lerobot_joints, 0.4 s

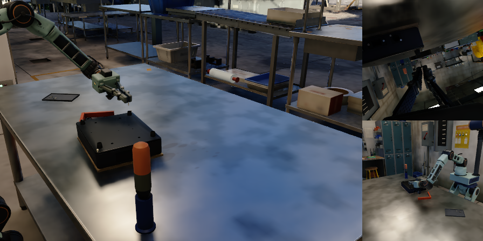R joints -15 65 -8 74 -71 83 -40, 630 -168 128, 4 -98 -18, 100 4 4, 6. Torso joints 282. Base. Camera 83 -1257 532, 55 74 -38, 80 -59 -1
{"j1.pos": -14.8, "j2.pos": 65.0, "j3.pos": -7.6, "j4.pos": 74.0, "j5.pos": -71.2, "j6.pos": 82.8, "j7.pos": -39.8, "grip.pos": 4, "t1.pos": 281.7, "forward.pos": 0.0, "left.pos": 0.0, "turn_left.pos": 0.0}

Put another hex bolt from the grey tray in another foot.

{"j1.pos": -14.9, "j2.pos": 67.3, "j3.pos": -8.7, "j4.pos": 72.6, "j5.pos": -72.1, "j6.pos": 83.2, "j7.pos": -38.9, "grip.pos": 0, "t1.pos": 281.7, "forward.pos": 0.0, "left.pos": 0.0, "turn_left.pos": 0.0}
